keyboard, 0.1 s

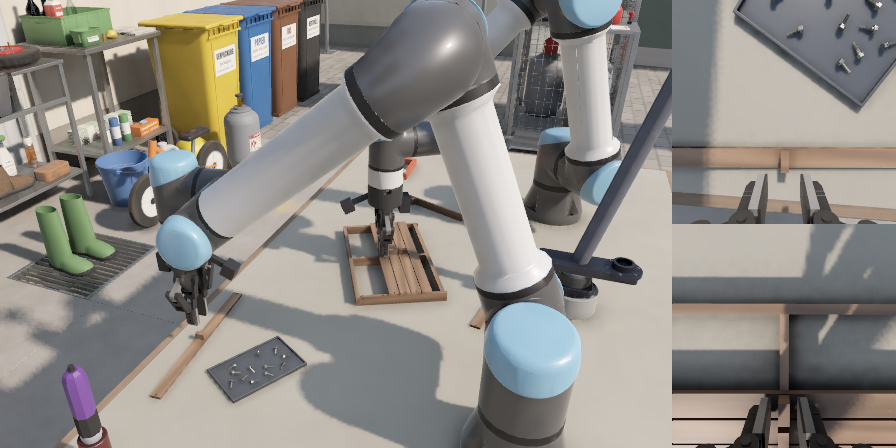R 96 639 1108, -1 100 0, -7 0 100, 20. L -266 620 846, 1 100 0, -29 0 -96, 24. Camera 1454, -1 47 88, 100 2 0

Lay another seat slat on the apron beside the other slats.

L> f7
